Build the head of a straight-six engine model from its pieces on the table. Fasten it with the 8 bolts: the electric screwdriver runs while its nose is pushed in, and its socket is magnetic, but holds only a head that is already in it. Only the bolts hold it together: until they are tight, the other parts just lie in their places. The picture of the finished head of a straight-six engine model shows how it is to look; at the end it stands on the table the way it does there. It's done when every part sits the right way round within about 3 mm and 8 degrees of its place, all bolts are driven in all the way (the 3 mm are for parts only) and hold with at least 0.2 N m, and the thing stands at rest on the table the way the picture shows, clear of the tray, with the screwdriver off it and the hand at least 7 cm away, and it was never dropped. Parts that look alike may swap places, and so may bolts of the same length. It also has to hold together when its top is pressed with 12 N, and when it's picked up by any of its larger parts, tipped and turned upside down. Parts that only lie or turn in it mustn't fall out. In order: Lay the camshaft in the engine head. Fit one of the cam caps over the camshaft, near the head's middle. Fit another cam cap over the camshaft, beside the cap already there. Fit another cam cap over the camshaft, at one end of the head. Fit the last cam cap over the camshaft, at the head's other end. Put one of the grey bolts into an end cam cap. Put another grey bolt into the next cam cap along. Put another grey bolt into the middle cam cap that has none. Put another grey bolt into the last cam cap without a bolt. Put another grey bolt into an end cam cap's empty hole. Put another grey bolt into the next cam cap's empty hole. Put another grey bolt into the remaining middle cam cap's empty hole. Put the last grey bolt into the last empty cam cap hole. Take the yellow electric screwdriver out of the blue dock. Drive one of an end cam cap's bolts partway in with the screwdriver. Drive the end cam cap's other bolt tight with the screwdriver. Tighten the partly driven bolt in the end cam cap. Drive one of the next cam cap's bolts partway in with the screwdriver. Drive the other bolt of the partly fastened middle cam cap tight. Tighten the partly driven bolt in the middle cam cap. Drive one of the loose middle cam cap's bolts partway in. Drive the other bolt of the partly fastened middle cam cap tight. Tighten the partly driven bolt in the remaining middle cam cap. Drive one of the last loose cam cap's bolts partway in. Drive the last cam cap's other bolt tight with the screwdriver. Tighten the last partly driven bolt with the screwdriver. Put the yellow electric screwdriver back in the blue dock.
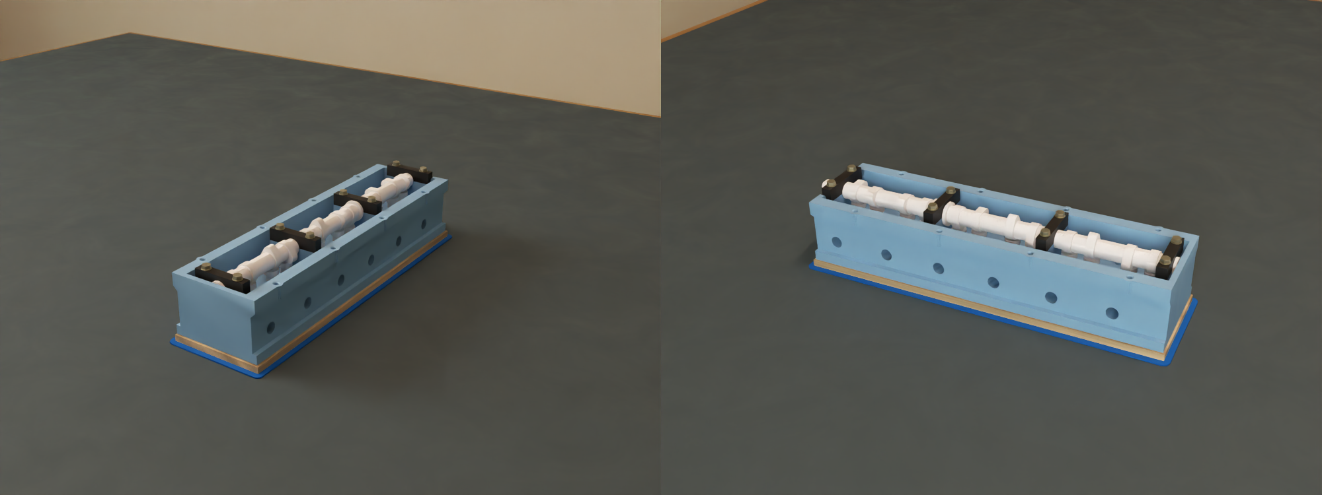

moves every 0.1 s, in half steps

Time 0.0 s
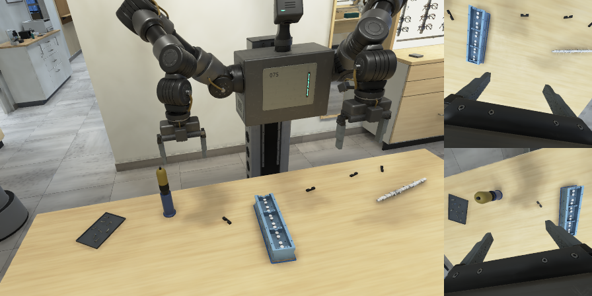C531 R463622434500600500598500518110e436522484 L588610423500600500598500518110e620519481

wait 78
L502502501500498500500
L507504505500492500500
L514510507500484500497
L523518512500474500500
L532526518500464500493
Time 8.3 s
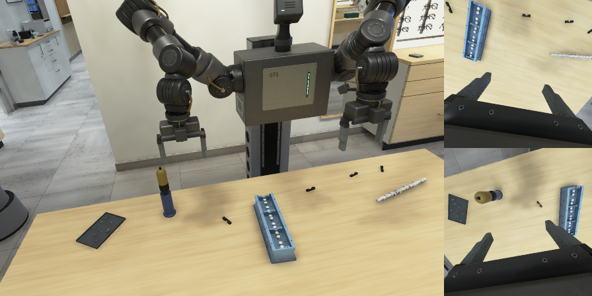C531 R463622434500600500598500518110e436522484 L590612424500600500596500526108e623519480

L540530520500456500500
L546534525500448500497
L548536527500444500500e572524489
L549540530500440500496e583536482
L549540528500440500500e584546483
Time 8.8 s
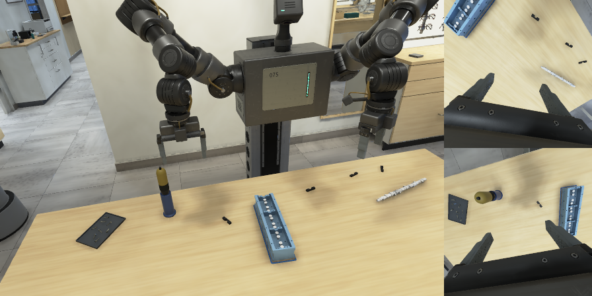C531 R463622434500600500598500518110e436522484 L603622431500600500571500570096e640525478

L551540529500442500496
L553542529500442500500
L553540531500442500496
L551542531500440500500
L551542529500440500496e561538502
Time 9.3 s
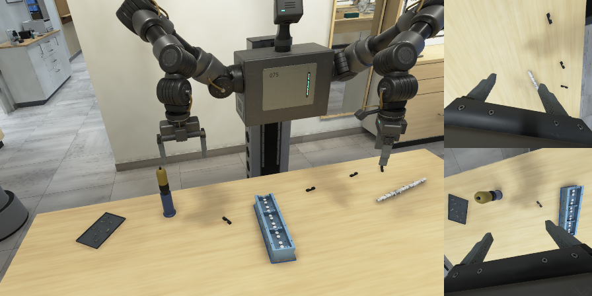C531 R463622434500600500598500518110e436522484 L616632439500600499525501597088e657534478

L552542527502440501500
L552542527502440501496e559544506
L550542526501440498500e561552507
L550540526501440498496
L550540526500442500500
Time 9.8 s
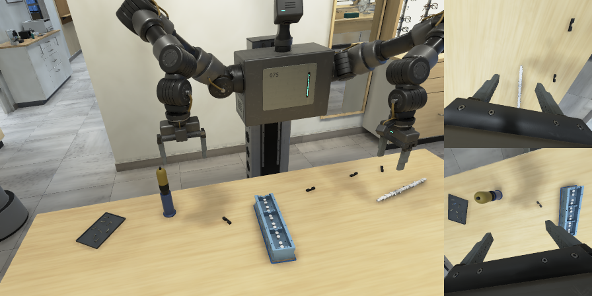C531 R463622434500600500598500518110e436522484 L630644446500600500471500596076e673546479

L548542527500442500497
L548544527500440500500
L548540527500440500500e552550520
L549540528500440500500
L551540529500442500500
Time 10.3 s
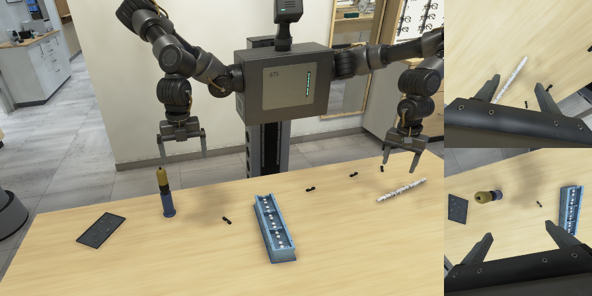C531 R463622434500600500598500518110e436521484 L641653452500600500429500570073e687557485

L551540531501442498500
L551540531501440498503
L551542529500442500500
L552542527500440500494e546554544
L550542526500440500500
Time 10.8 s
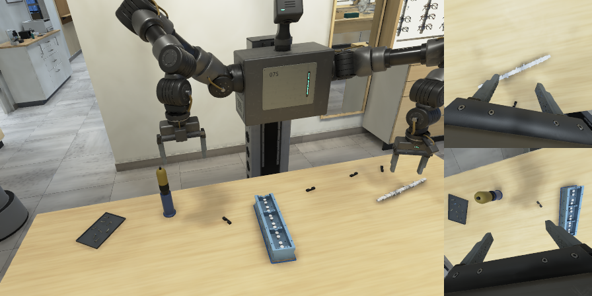C531 R463622434500600500598500518110e436522484 L656665460500600500402500518074e698568495

L550542526500442500500
L548540525498444499500
L543540523498448499500
L535542521501456498500e521538531
L529538514501468498500
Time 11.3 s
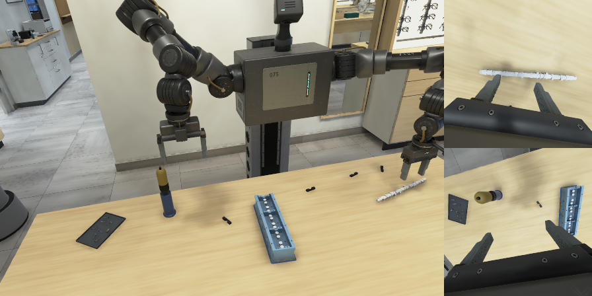C531 R463622434500600500598500518110e436522484 L668676467500600500405500470070e705579505

L520532509500478500500
L513524507500486500500
L504518506
L501510503500498500500
hold
